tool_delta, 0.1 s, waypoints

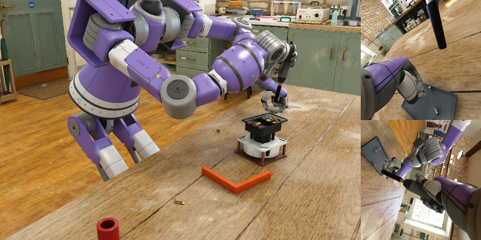R 386 254 1154, 89 41 23, -22 -6 97, 0, tips 65 96 79, 21 36 80, 5 32 72, -11 30 66. L 349 456 1259, 2 100 0, -99 2 16, 0, tips 18 -39 106, 19 -52 108, 6 -43 70, -10 -40 62. Base. Camera 1254, 0 36 93, 100 0 0

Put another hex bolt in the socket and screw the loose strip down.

R500500499500500500500t499500501i500500498m500501497r500502497 L511498491500501536501t501492496i502509494m500500501r500500500 B500500500
